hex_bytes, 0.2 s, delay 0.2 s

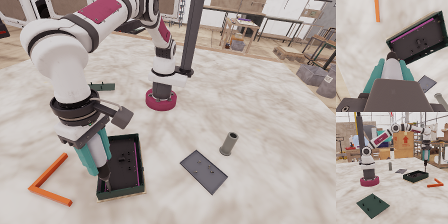R -122 320 203, 6 100 -1, 36 -1 93, 34. Camera 1258, 6 62 78, 99 -10 0

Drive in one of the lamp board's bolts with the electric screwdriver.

7BD80480C84588381BFFF
